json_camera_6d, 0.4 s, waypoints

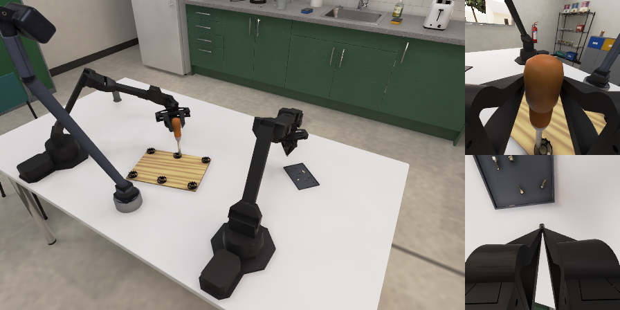R 239 -11 1339, -5 75 66, -97 13 -22, 2. L -234 -117 1283, 32 67 -67, -94 19 -26, 37. Camera 1633, 0 -79 -62
{"right": {"position": [0.239, -0.011, 1.339], "rotation": [0.254, 0.652, -0.714, -0.966, 0.131, -0.224], "gripper": 0.002}, "left": {"position": [-0.234, -0.117, 1.283], "rotation": [0.048, -0.714, -0.699, -0.945, 0.194, -0.263], "gripper": 0.037}}

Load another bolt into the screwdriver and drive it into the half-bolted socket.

{"right": {"position": [0.179, -0.021, 1.351], "rotation": [-0.009, 0.701, -0.714, -0.994, -0.085, -0.071], "gripper": 0.000}, "left": {"position": [-0.233, -0.116, 1.284], "rotation": [0.048, -0.714, -0.699, -0.945, 0.194, -0.263], "gripper": 0.032}}
